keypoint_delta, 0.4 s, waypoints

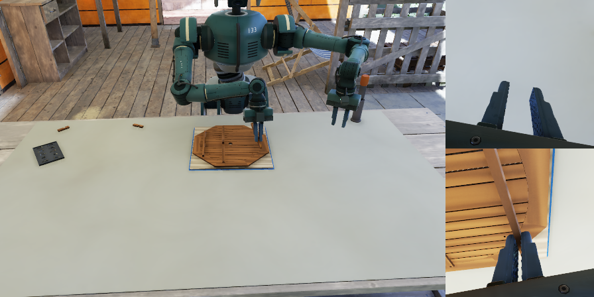R 133 728 1166, 3 96 -29, 99 0 12, 6. L 438 652 1151, 0 100 0, -86 0 52, 28. Base. Camera 793, -1 55 83, 100 1 0

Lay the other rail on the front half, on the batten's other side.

R504522502499499497487499491 L500500500 B500500500
